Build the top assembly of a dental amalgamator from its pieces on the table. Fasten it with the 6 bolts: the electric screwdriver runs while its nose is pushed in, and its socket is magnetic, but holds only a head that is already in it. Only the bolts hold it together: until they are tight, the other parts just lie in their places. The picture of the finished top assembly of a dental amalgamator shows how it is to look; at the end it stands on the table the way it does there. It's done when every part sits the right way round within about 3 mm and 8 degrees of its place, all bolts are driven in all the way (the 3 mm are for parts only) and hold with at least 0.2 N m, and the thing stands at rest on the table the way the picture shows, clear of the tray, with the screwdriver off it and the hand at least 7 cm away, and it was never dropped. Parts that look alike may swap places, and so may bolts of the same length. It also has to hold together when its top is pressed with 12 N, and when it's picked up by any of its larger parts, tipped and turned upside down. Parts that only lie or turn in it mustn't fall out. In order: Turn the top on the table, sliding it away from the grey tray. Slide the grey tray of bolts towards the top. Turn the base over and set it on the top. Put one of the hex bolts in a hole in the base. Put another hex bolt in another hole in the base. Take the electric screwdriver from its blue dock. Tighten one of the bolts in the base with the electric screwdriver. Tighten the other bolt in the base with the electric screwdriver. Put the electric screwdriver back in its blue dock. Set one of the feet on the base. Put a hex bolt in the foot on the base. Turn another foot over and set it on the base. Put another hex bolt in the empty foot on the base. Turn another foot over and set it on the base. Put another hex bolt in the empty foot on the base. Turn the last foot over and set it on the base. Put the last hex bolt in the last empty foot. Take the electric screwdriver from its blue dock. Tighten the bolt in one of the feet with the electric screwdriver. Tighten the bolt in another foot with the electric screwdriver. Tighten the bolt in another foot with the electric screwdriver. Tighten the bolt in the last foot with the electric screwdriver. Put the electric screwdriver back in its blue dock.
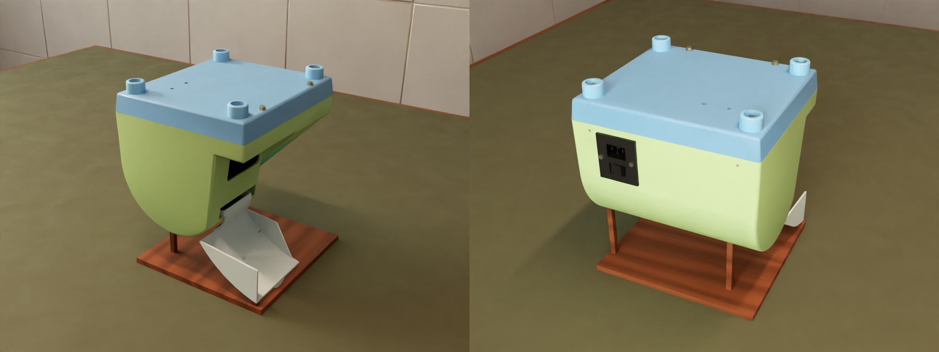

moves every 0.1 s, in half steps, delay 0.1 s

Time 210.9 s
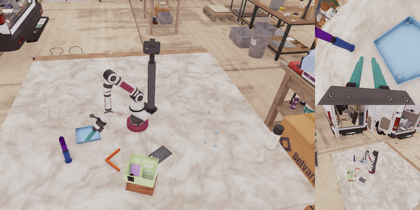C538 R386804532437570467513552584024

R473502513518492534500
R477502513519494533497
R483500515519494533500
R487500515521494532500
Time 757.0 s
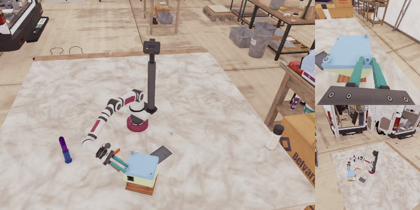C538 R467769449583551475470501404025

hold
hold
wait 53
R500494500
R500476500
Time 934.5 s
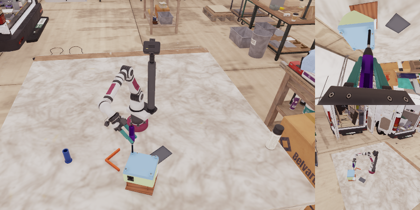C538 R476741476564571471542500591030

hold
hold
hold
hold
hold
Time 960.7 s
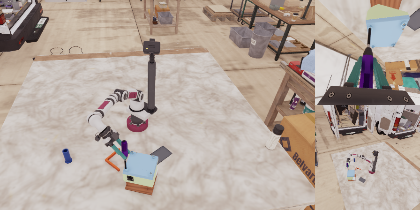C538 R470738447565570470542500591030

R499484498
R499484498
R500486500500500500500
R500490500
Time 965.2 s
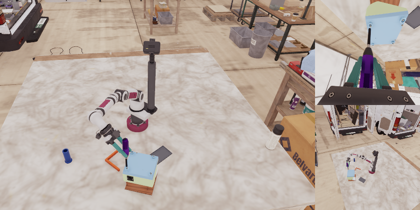C538 R472735447565570470542500591030

R516502506
R513508505
R511514504
R507522501
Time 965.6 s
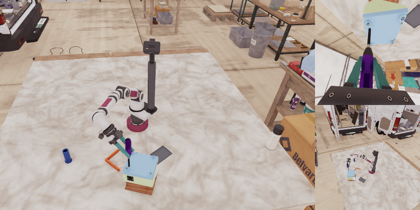C538 R475737448565570470542500591030

R503526501
R500522500
R498514501
R496506500
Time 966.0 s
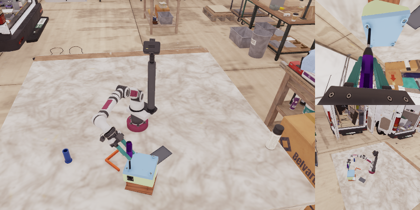C538 R475742448565570470542500591030

hold
R496498500
R495498498
R495498498
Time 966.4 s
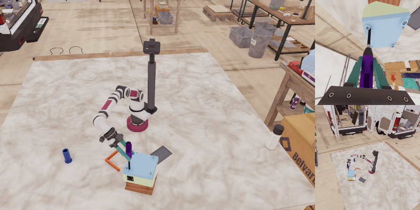C538 R475742448565570470542500591030

R496498500
R496498500
R495498498
hold
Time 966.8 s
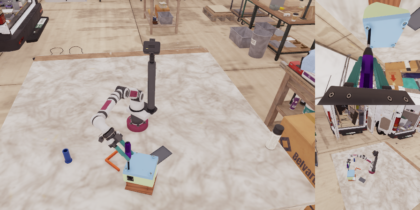C538 R474742448565570470542500591030

R498498501
R501492502
R503482501
R503476501
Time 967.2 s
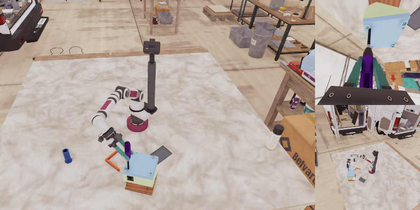C538 R474741448565570470542500591030

R500474500
R495478498
R490484498
R488488497
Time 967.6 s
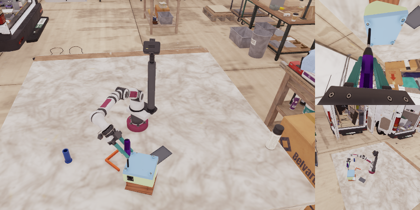C538 R473737448565570470542500591030

R488492497
R489494496
R492494497
R495496498
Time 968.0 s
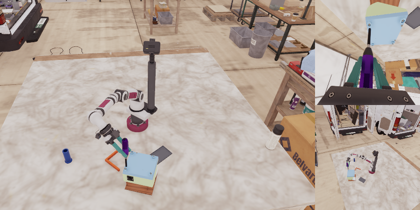C538 R471735447565570470542500591030

hold
hold
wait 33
R498506501
R498514501
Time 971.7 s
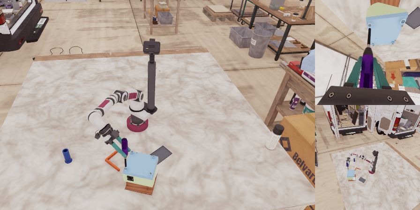C538 R470735447565570470542500591030

R498516501
R497514499
R498510501
R499508503
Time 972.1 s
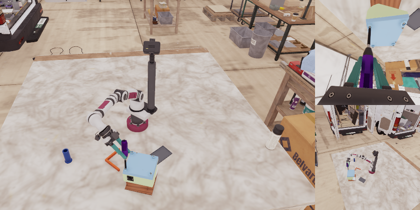C538 R470738447565570470542500591030

R500504500
R502504499
hold
hold
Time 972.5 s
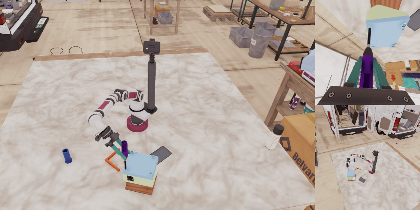C538 R470739447565570470542500591030

hold
R502504499
hold
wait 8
R500508500
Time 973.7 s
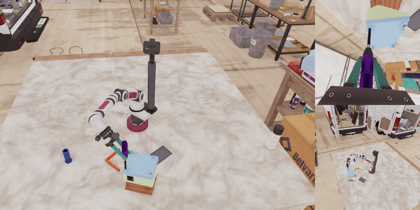C538 R470739447565570470542500591030

R500510500
R501510502
R503510501
hold
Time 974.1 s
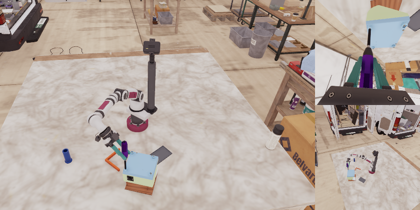C538 R470740447565570469542501591030

R502508499
R502510499
hold
hold
R504510500
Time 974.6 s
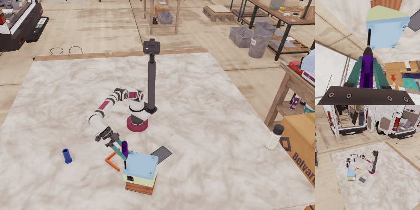C538 R470740447565570469542501591030

hold
R502510499
hold
hold
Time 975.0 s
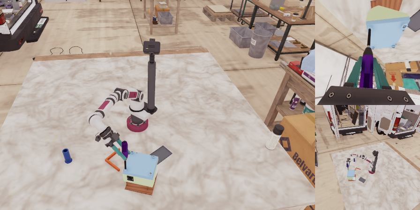C538 R470740447565570469542501591030

R501510497
hold
hold
R504512498
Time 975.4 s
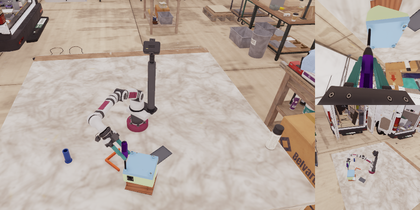C538 R470740447565570470542500591030

hold
R504512500
hold
hold
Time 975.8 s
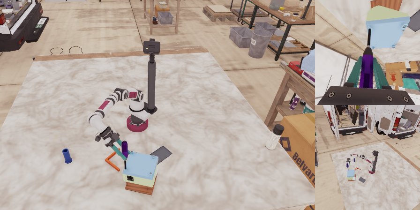C538 R470740447564570469542501591030

hold
R503512497
hold
R502514499
hold
